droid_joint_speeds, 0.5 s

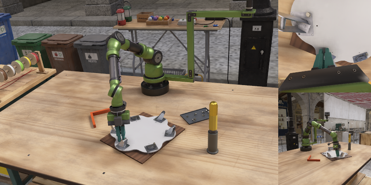R joints 24 53 43 82 -55 57 -10, 540 40 34, 18 8 -98, -38 92 0, 8. Camera 1437 589 783, -80 -39 -45, -39 92 -10

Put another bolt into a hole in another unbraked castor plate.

[0.00, 0.00, 0.00, 0.00, 0.00, 0.00, 0.00, 0.75]
